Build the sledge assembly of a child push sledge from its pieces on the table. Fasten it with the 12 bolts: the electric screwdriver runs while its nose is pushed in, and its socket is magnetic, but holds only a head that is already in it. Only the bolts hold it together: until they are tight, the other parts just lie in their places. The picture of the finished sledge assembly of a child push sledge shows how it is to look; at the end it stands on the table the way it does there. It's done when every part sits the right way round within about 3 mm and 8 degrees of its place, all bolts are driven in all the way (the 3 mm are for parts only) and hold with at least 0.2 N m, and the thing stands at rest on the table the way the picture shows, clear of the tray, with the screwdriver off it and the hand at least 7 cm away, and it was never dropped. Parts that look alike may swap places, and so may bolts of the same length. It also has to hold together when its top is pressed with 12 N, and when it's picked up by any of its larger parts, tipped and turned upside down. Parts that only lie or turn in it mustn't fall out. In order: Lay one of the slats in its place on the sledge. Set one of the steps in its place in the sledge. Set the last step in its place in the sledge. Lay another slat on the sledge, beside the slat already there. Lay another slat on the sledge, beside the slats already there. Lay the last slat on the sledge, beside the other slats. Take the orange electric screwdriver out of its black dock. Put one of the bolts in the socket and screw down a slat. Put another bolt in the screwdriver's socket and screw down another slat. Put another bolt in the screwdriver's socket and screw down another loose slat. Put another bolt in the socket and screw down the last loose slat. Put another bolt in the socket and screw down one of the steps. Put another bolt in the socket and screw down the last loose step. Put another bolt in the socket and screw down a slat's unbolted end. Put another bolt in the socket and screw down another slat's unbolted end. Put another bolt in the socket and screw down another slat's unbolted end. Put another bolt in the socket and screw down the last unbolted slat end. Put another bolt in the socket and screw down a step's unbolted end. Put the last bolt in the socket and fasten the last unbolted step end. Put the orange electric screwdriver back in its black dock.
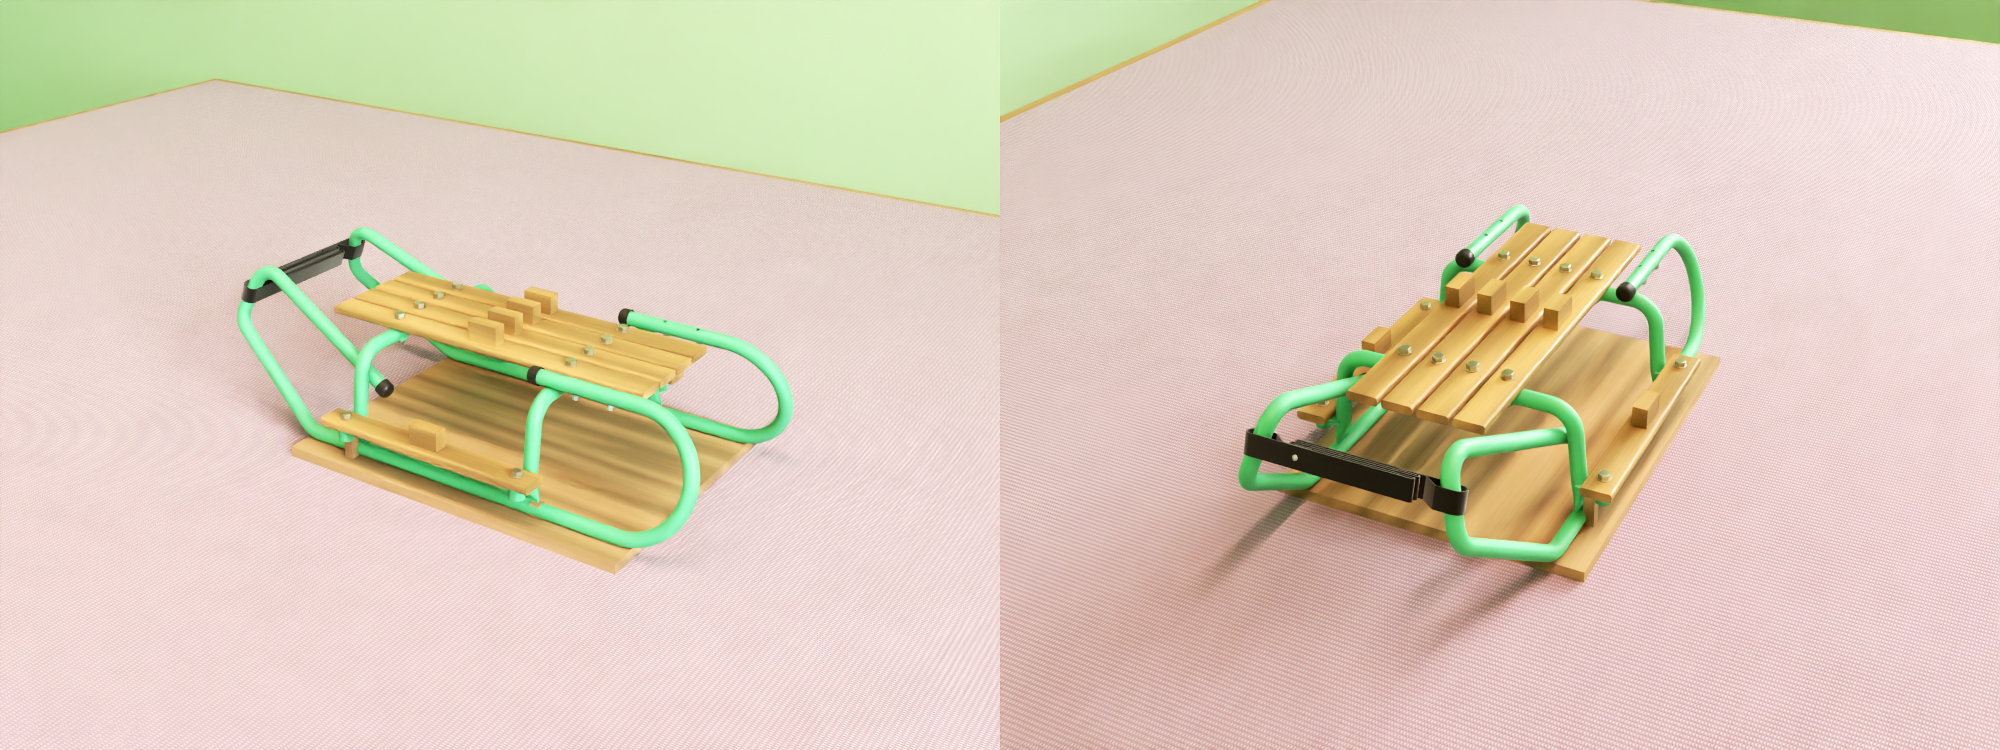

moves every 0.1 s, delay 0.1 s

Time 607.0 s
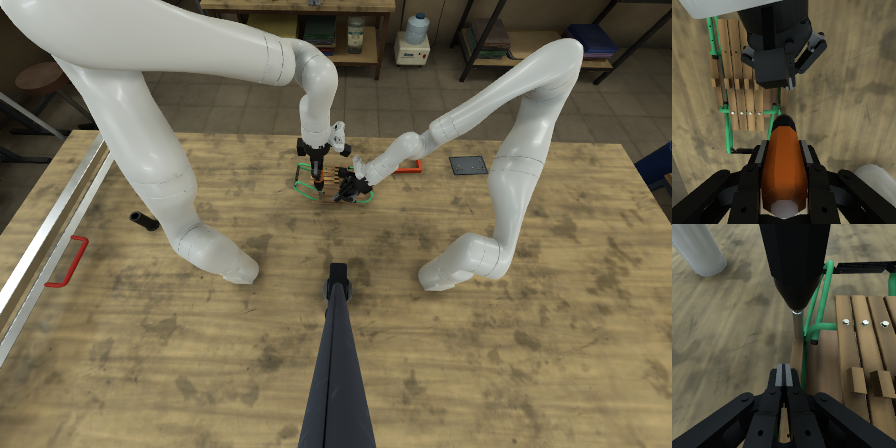C566 R500688362430570485491512599001e616580377 L485652365495600500497500400033e433531326

hold
hold
hold
hold
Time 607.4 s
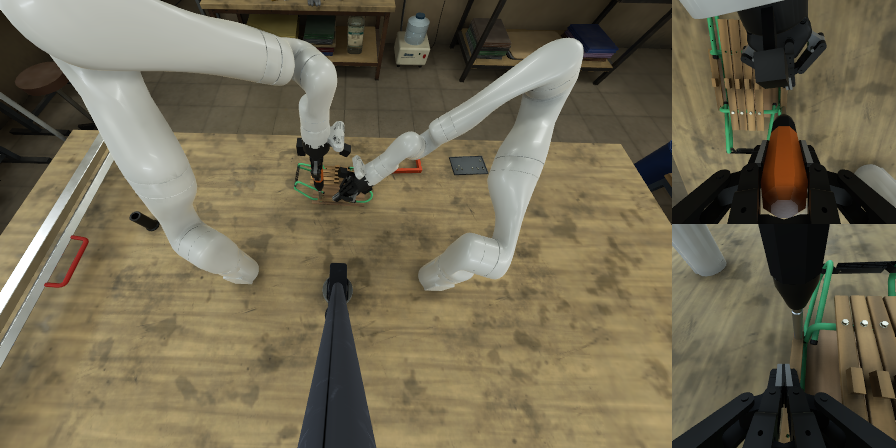C566 R500688362430570485491512599001e616580377 L485652365495600500497500400033e433531326

L499504500
hold
hold
hold
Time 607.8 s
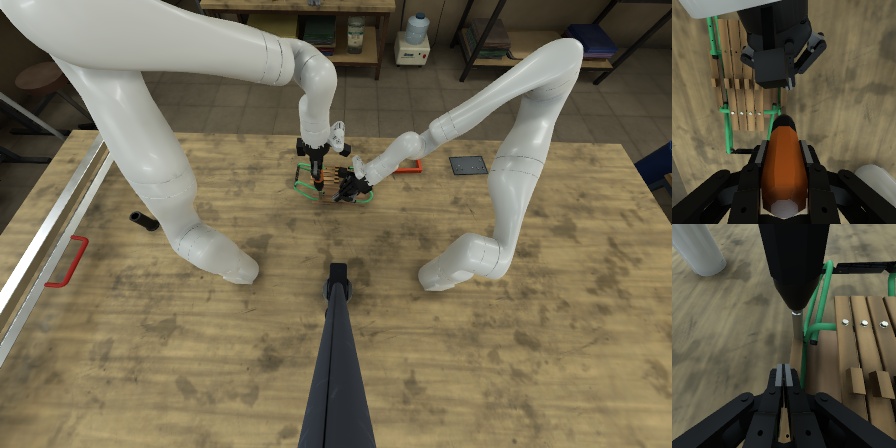C566 R500688362430570485491512599001e616580377 L485652365495600500497500400033e433531327

hold
L499504500
hold
hold
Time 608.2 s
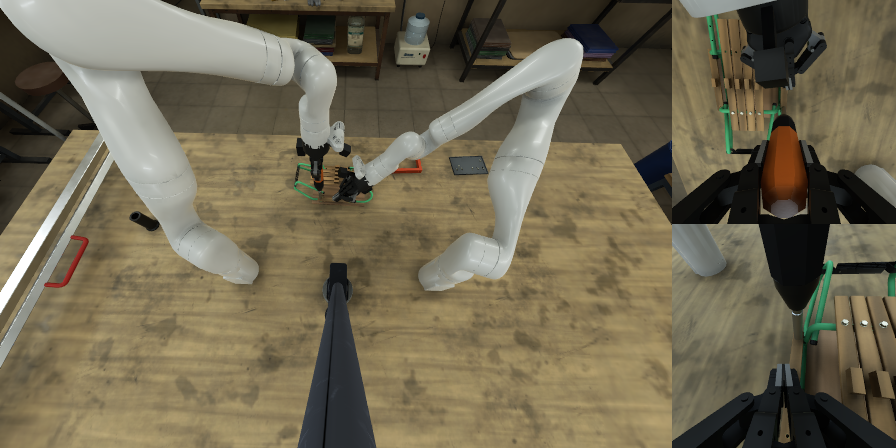C566 R500688362430570485491512599001e616580377 L485652365495600500497500400033e433531327

L499503499
hold
hold
L499503499
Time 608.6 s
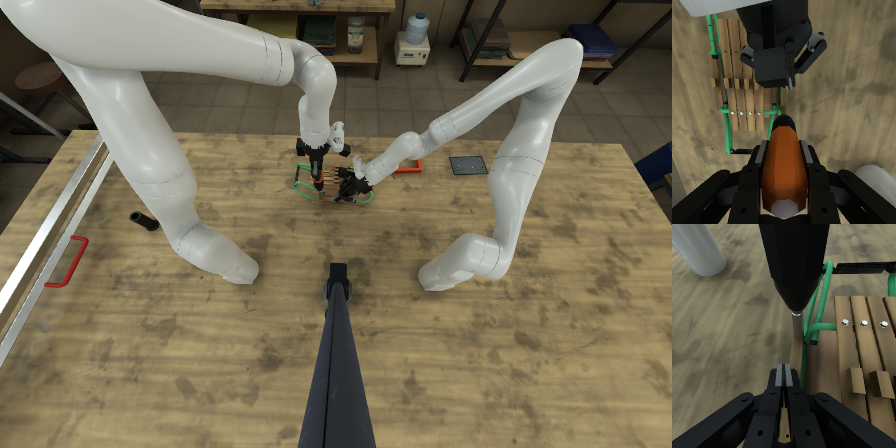C566 R500688362430570485491512599001e616580377 L485652365496600500497500400033e433531327

hold
hold
hold
hold
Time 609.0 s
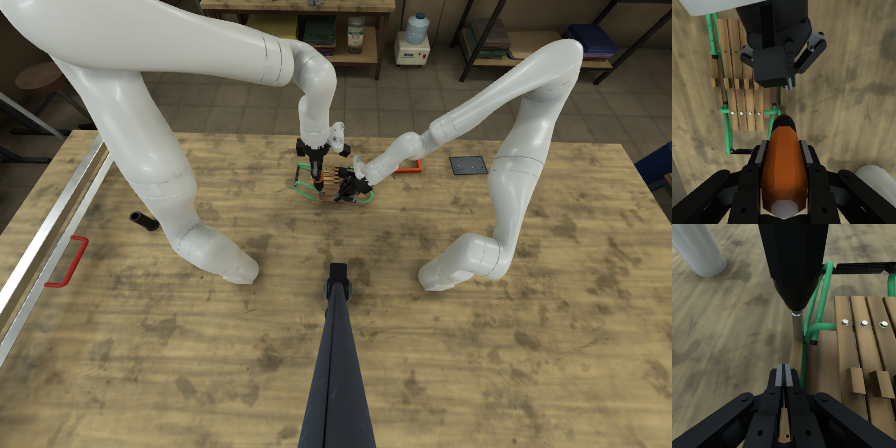C566 R500688362430570485491512599001e616580377 L485652365496600500497500400033e433531326

L499504500
hold
hold
hold
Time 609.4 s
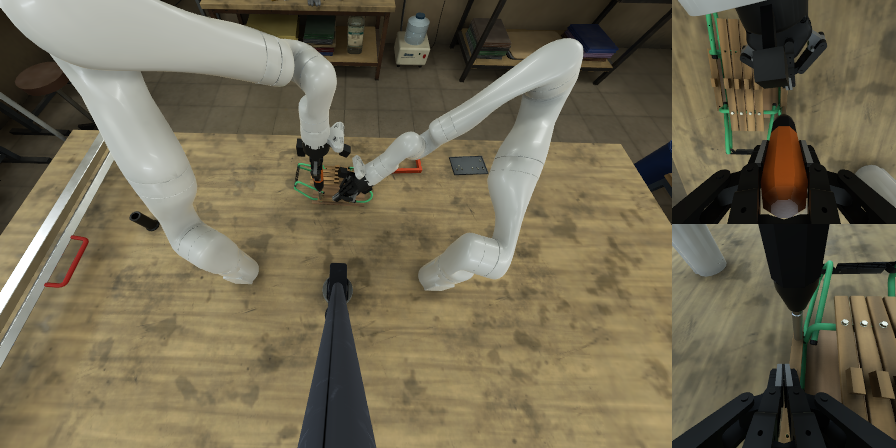C566 R500688362430570485491512599001e616580377 L485652365495600500497500400033e433531327

L500503499
hold
L499504500
hold
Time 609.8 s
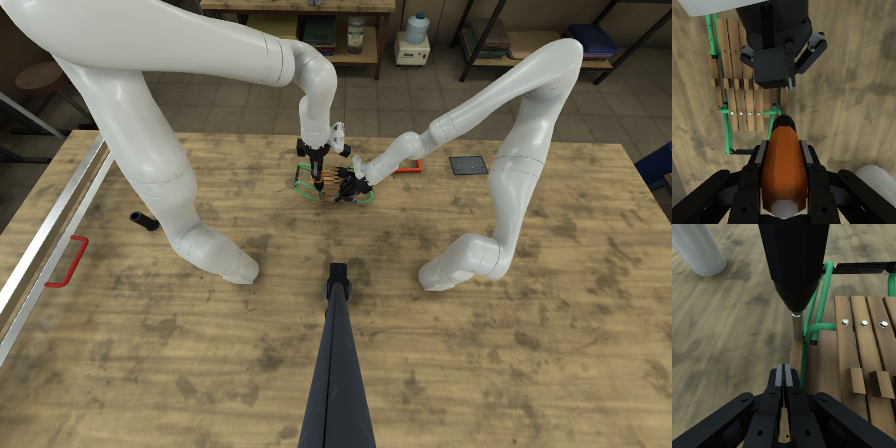C566 R500688362430570485491512599001e616580377 L485653365495600500497500400033e433531327

hold
hold
hold
hold
